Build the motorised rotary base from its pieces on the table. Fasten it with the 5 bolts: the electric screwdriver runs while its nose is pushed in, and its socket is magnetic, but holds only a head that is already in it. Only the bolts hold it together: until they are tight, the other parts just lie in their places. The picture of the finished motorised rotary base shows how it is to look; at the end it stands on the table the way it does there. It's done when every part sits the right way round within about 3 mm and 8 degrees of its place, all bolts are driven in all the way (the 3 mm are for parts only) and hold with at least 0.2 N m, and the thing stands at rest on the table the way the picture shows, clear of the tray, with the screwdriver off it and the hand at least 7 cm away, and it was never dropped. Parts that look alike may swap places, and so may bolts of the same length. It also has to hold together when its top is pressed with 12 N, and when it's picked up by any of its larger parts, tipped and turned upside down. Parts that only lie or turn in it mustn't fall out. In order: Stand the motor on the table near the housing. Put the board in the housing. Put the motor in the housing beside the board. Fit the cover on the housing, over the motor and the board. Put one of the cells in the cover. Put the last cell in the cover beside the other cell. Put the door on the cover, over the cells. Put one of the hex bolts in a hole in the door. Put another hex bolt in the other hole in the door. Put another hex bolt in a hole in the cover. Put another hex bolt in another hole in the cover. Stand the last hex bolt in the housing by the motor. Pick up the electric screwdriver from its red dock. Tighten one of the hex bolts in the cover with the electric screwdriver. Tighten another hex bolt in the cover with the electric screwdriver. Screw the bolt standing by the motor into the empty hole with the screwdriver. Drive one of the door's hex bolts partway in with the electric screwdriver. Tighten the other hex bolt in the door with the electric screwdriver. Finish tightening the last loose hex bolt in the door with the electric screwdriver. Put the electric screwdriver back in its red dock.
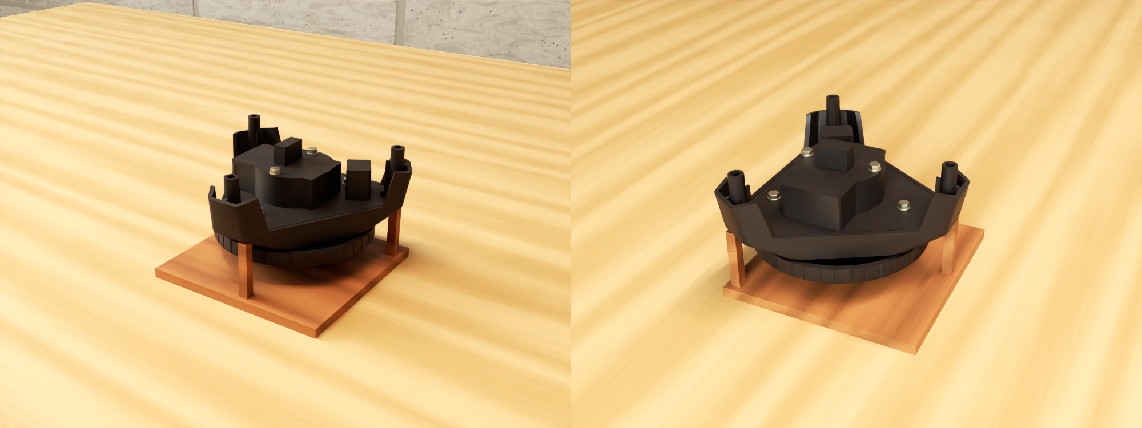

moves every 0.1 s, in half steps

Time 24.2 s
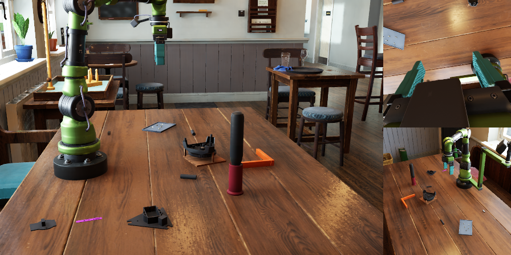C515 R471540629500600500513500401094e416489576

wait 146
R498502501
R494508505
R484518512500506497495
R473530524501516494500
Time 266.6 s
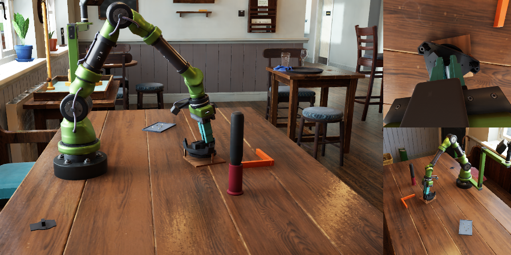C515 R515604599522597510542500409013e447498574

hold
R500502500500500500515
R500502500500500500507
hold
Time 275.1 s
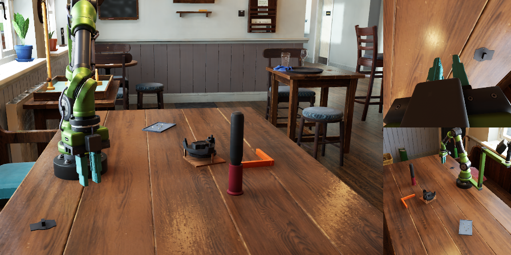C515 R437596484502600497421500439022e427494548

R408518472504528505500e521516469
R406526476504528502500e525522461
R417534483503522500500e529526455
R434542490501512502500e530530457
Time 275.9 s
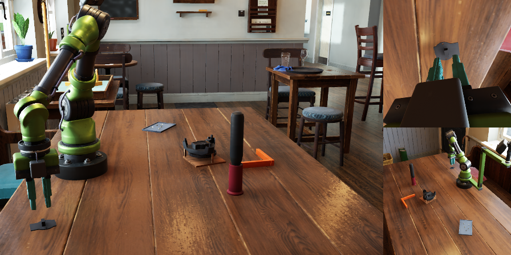C515 R411608478500600500409499458022e436503534

hold
hold
hold
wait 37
R500510500
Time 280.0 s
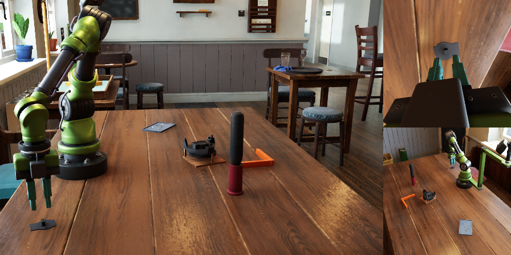C515 R411609478499600500409499458022e437503534

R503526500e519518485
R503538500e530528477
R501542502e529532475
R500536500
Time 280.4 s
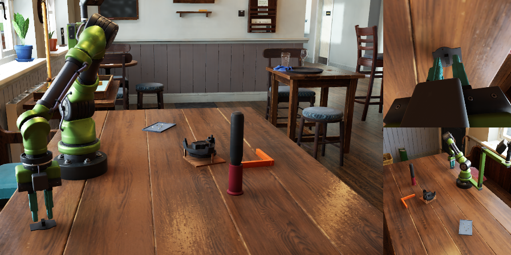C515 R411617479499600500409499458022e442508530

R500526500
R500514500
hold
hold
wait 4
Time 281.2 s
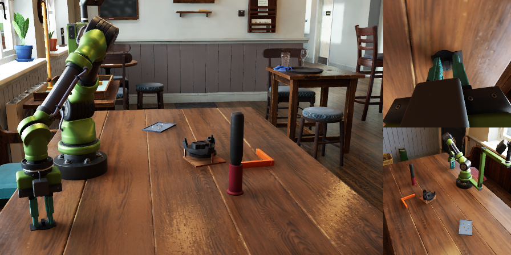C515 R411619479499600500409499458022e442510528

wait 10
R498500501500500500494
hold
R500500500
hold
hold
R500500500500500500494
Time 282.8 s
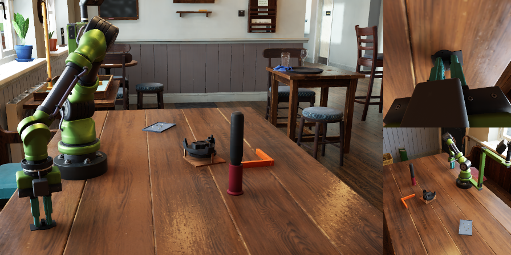C515 R411619479499600500409499458016e442510528

hold
R500500500500500500497
hold
R500500500500500500497
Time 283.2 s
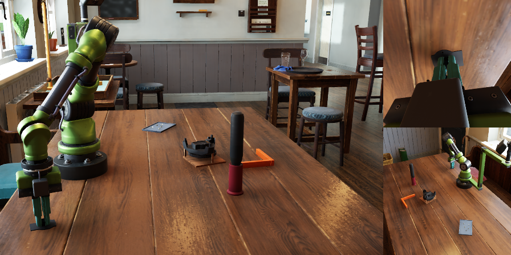C515 R411619479499600500409499458007e442510528

hold
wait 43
R500498500
R500488500
R502474499
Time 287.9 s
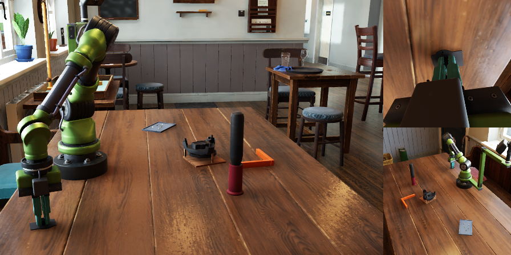C515 R411618479499600500409499458007e442509528

R506462501
R514452502e506482534
R530436502
R548428503
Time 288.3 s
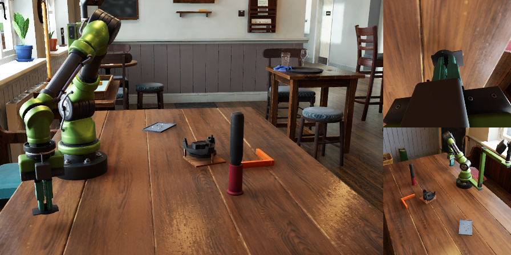C515 R415607479499600500409499458007e443504536

R568434506
R583446512
R591460521
R598474526e522496549
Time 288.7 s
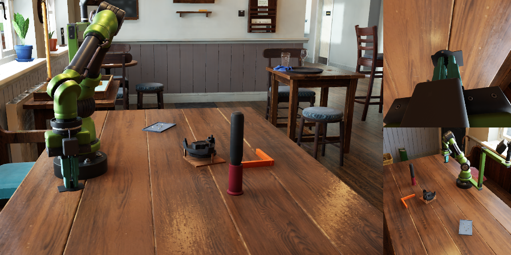C515 R432595482499600499409499458007e444500549

R597486531
R596494537
R594498544
R593500549
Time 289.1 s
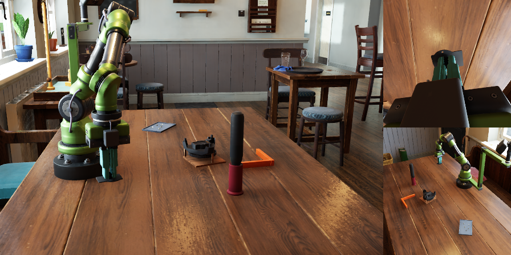C515 R453593490499600499409499458007e449500559

R590500555e517504545
R585500558
R582500561
R578502566
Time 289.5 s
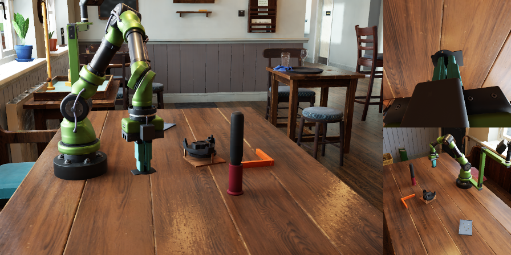C515 R473593502499600499409499458007e452501569

R575500571e509506548
R570500575
R566500580
R563500583
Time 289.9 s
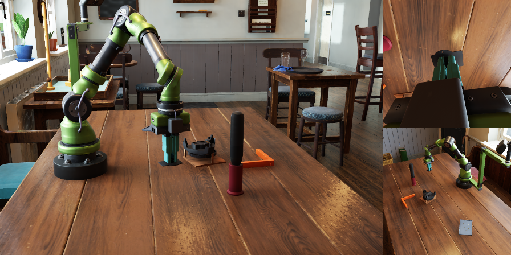C515 R488593519499600499409499458007e453502580

R559500586
R552500591
R546500593e492508552
R542500594502500499500
